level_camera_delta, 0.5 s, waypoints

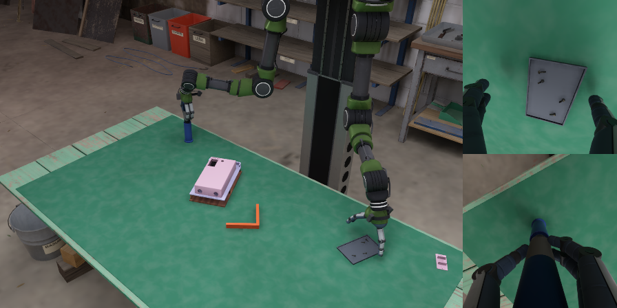R -240 1085 2007, -1 100 -4, 46 -3 -89, 26, tips 0 -24 144, 12 20 147, -12 20 146. L 488 1188 1233, -20 97 10, 47 19 -86, 126, tips 0 85 140, 12 -83 141, -12 -84 141. Base. Camera 1231, -1 55 84, 100 1 0

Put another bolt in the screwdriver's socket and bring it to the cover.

R499499501500500500485t500519493i500479492m500483494 L501501500500503498500t500500500i500500500m500500500 B500500500
